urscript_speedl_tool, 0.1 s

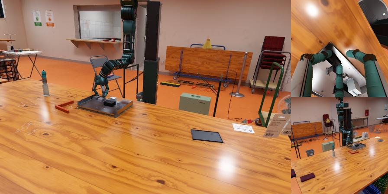R -304 462 1282, 0 100 0, 100 0 -8, 45, tips 0 -32 153, 26 15 152, -26 15 152. Base. Camera 494, 2 34 94, 100 -5 0

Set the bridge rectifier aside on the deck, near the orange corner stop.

speedl(in_tool([0.005, -0.004, -0.007, 0.00, 0.00, 0.11]), a=5)
rq_move(172)
set_thumb([0.000, 0.014, -0.002])
set_index([-0.016, -0.012, -0.005])
set_middle([0.011, -0.009, -0.002])
set_base([0.000, 0.000, 0.00])
